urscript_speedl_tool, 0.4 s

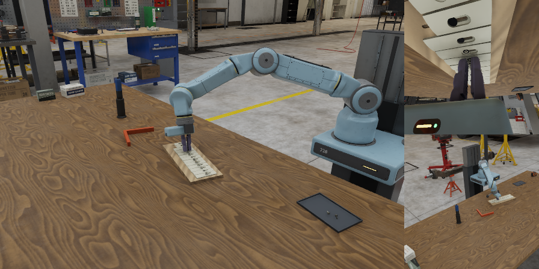R -52 520 1066, 11 95 -29, 91 2 41, 6. Base. Camera 551, 0 40 92, 100 0 0

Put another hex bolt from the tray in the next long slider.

speedl(in_tool([0.000, 0.000, 0.000, 0.00, 0.00, 0.00]), a=5)
rq_move(181)
set_base([0.000, 0.000, 0.000])
